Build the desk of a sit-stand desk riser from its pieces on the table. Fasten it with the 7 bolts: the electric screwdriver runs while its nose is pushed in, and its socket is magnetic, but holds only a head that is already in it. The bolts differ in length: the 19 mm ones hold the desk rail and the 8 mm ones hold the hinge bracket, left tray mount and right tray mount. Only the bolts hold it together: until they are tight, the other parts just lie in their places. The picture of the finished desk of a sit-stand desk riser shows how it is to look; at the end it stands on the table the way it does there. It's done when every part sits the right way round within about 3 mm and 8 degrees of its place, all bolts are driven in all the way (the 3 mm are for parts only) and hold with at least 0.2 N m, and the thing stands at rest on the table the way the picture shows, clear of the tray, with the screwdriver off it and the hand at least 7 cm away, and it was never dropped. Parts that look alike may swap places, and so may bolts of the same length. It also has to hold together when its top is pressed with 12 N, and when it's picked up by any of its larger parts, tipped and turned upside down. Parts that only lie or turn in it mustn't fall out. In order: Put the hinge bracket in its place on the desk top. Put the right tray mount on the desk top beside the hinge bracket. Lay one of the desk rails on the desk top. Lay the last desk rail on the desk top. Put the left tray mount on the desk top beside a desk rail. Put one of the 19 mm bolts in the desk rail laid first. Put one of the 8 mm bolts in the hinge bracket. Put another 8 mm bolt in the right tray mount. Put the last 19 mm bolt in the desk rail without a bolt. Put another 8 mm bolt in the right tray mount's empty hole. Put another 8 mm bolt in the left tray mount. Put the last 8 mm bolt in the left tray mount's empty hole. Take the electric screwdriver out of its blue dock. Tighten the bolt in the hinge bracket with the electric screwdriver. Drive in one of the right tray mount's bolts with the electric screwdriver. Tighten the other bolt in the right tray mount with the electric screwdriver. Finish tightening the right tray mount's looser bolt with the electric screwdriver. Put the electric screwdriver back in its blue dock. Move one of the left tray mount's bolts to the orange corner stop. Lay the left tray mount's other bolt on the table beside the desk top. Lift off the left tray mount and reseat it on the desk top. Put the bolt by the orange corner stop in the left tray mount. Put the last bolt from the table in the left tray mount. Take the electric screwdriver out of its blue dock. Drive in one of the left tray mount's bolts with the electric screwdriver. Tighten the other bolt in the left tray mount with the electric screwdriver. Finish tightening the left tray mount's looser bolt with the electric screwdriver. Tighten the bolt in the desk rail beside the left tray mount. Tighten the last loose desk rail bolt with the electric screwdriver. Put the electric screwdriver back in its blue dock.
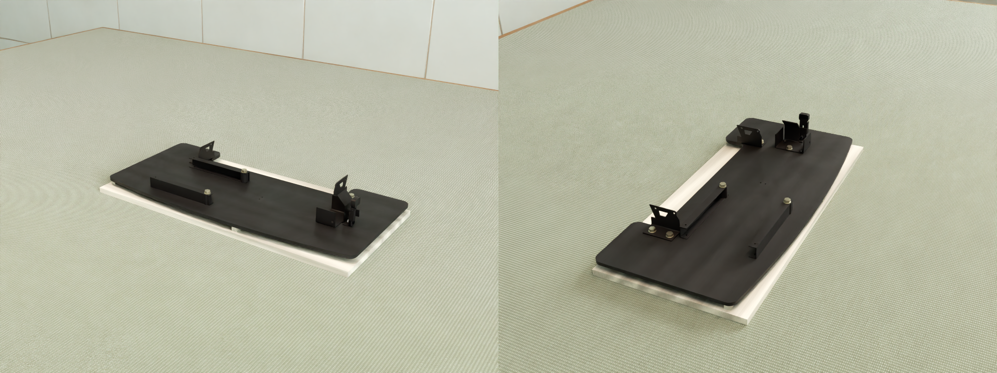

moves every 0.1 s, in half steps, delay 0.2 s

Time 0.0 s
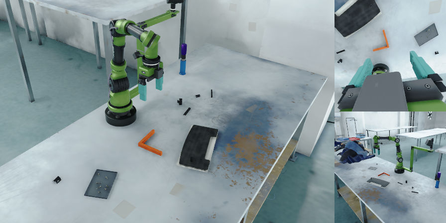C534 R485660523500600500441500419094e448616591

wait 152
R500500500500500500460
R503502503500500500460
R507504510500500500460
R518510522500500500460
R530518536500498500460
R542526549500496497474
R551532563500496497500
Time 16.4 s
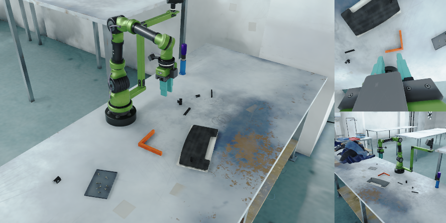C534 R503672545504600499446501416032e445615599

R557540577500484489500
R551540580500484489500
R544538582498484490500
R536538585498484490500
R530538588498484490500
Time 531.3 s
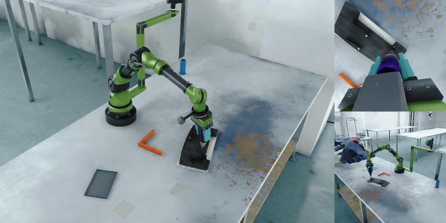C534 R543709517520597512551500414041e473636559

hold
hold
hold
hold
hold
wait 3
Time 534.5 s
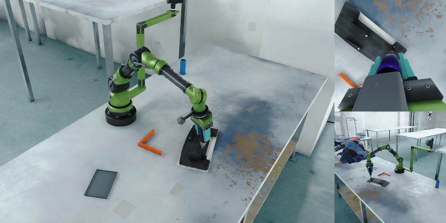C534 R542709517521597513551500414041e473636559

R479506478518500481500
R476506478516500480500
R478508480516500480500
R479510478516500482500
R482510481515500484500
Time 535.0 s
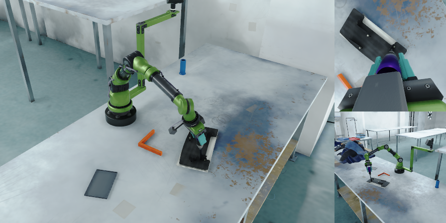C534 R537710512536589527551505414041e466638552

R484510485511500485500
R488508489508500488500
R494502492504500496500
R498494496
R501482499
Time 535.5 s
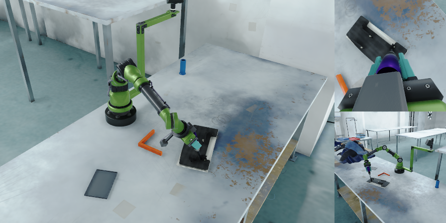C534 R532712507549578538552508415041e459644544

R501468501
R501460501
R506462511500502500500
R514470529502508504500
R520478543503516508500
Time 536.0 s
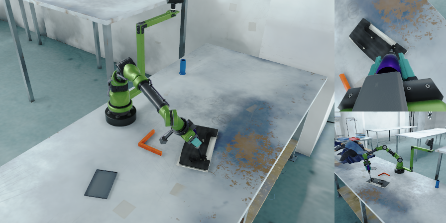C534 R532706507549578538552509415041e459642546

R525484547502524513500
R525488547502530515500
R523492543502532515500
R520492537502532515500
R520492537502530515500
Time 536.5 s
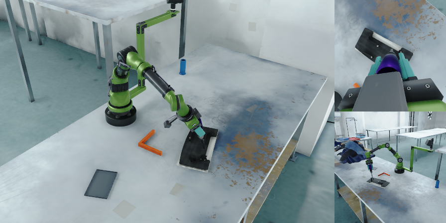C534 R538701518548582531535514407041e460633556

R520494537501530514500
R521496536501530514500
R520496535499532513500
R520494535499532513500
R518496536499532513500
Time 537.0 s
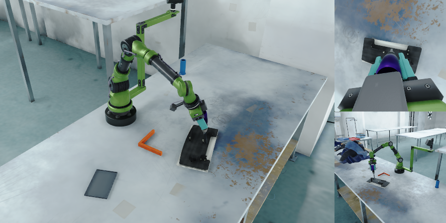C534 R544700528543589518504518402041e464626568

R518496536499532513500
R521498536498532511500
R521496536496532510500
R520496537496532510500
R521498536496532510500
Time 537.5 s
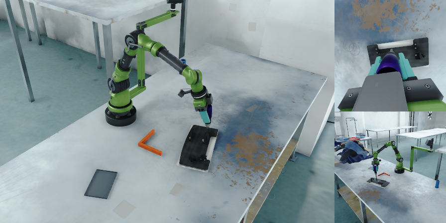C534 R550699539534594502469514406041e468623580

R521498536496532510500
R520498537496532510500
R522498542495534509500
R524500544496534507500
R525500547496528507500
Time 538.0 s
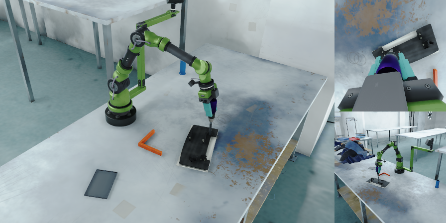C534 R555699549524597491443507418041e473623585

R522500544496518504500
R517500535497510503500
R511498521500506500500
R505498510
R500498506
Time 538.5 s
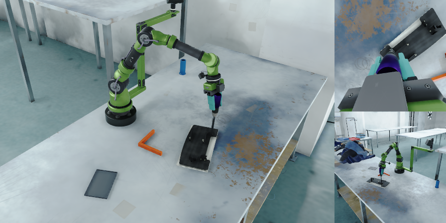C534 R561699560516597482426500432041e479625591

R500498503
hold
hold
hold
hold
hold
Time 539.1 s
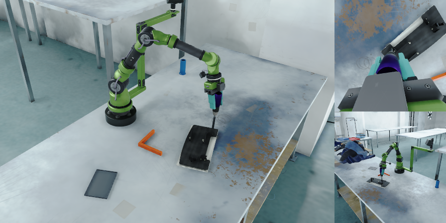C534 R562699562516597483426501433041e480625592

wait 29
R500500500
R500502500
R500506500
R501512499
R501520499
R500526500
R500526500
